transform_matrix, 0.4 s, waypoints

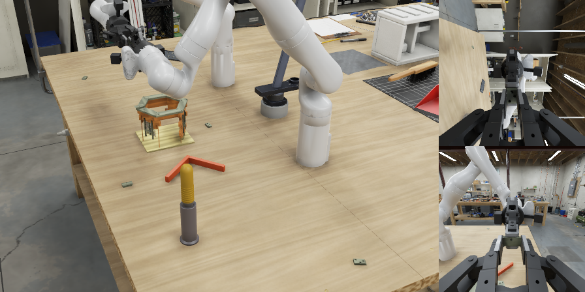R 508 -22 347, -1 100 1, 100 1 0, 28. L 508 24 347, 0 -100 0, 0 0 100, 16. Camera 864 1395 827, -36 -78 -51, -91 42 0
right matrix: 0.001 1.000 -0.011 0.508 -0.006 0.011 1.000 -0.022 1.000 -0.001 0.006 0.347; gripper: 0.028
left matrix: 1.000 0.001 0.001 0.508 0.001 -0.004 -1.000 0.024 -0.001 1.000 -0.004 0.347; gripper: 0.016

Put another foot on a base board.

right matrix: 0.004 1.000 -0.009 0.508 -0.006 0.009 1.000 -0.023 1.000 -0.004 0.006 0.347; gripper: 0.018
left matrix: 1.000 0.004 -0.002 0.507 -0.002 -0.004 -1.000 0.026 -0.004 1.000 -0.004 0.347; gripper: 0.028
